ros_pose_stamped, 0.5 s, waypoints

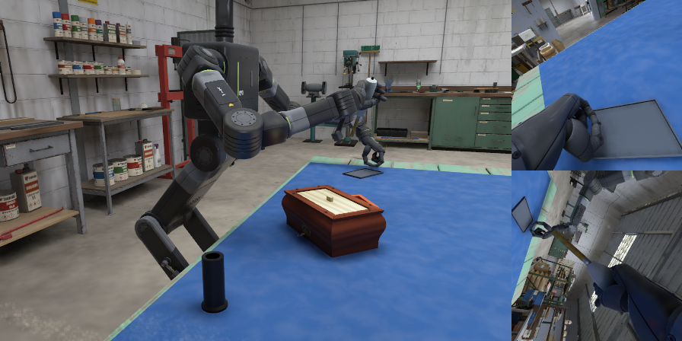R 526 18 322, 79 60 -10, -56 78 29, 0, tips 18 67 115, 21 78 126, 4 42 122, -12 59 120, -28 65 109. L 481 422 17, -10 -24 -97, -97 26 3, 0, tips 18 -41 105, 19 -54 107, 6 -45 63, -10 -43 56, -22 -42 51. Base. Camera 594 -1248 401, -35 91 -24, 93 36 -1
right_pose: {position: {x: 0.5255, y: 0.0180, z: 0.3225}, orientation: {x: -0.131, y: 0.732, z: 0.306, w: 0.595}}
right_gripper: {position: 0.0000}
right_thumb: {thumb_x: 0.0178, thumb_y: 0.0669, thumb_z: 0.1150}
right_index: {index_x: 0.0206, index_y: 0.0781, index_z: 0.1258}
right_middle: {middle_x: 0.0042, middle_y: 0.0420, middle_z: 0.1218}
right_ring: {ring_x: -0.0125, ring_y: 0.0594, ring_z: 0.1201}
right_little: {little_x: -0.0283, little_y: 0.0649, little_z: 0.1086}
left_pose: {position: {x: 0.4812, y: 0.4217, z: 0.0175}, orientation: {x: 0.605, y: -0.785, z: 0.067, w: 0.113}}
left_gripper: {position: 0.0000}
left_thumb: {thumb_x: 0.0180, thumb_y: -0.0415, thumb_z: 0.1050}
left_index: {index_x: 0.0190, index_y: -0.0541, index_z: 0.1066}
left_middle: {middle_x: 0.0064, middle_y: -0.0451, middle_z: 0.0629}
left_ring: {ring_x: -0.0100, ring_y: -0.0427, ring_z: 0.0565}
left_little: {little_x: -0.0216, little_y: -0.0415, little_z: 0.0514}
base: {forward: 0.0000, left: 0.0000, turn_left: 0.000}

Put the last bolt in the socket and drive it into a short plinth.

right_pose: {position: {x: 0.5255, y: 0.0179, z: 0.3226}, orientation: {x: -0.131, y: 0.733, z: 0.305, w: 0.593}}
right_thumb: {thumb_x: 0.0188, thumb_y: 0.0849, thumb_z: 0.1030}
right_index: {index_x: 0.0200, index_y: 0.0730, index_z: 0.1257}
right_middle: {middle_x: 0.0059, middle_y: 0.0342, middle_z: 0.1180}
right_ring: {ring_x: -0.0123, ring_y: 0.0598, ring_z: 0.1199}
right_little: {little_x: -0.0280, little_y: 0.0646, little_z: 0.1086}
left_pose: {position: {x: 0.4812, y: 0.4219, z: 0.0221}, orientation: {x: 0.605, y: -0.785, z: 0.067, w: 0.113}}
left_gripper: {position: 0.0002}
left_thumb: {thumb_x: 0.0203, thumb_y: -0.0563, thumb_z: 0.0956}
left_index: {index_x: 0.0226, index_y: -0.0392, index_z: 0.0961}
left_middle: {middle_x: 0.0063, middle_y: -0.0445, middle_z: 0.0628}
left_ring: {ring_x: -0.0107, ring_y: -0.0428, ring_z: 0.0565}
left_little: {little_x: -0.0211, little_y: -0.0411, little_z: 0.0522}
base: {forward: 0.0000, left: 0.0001, turn_left: 0.000}
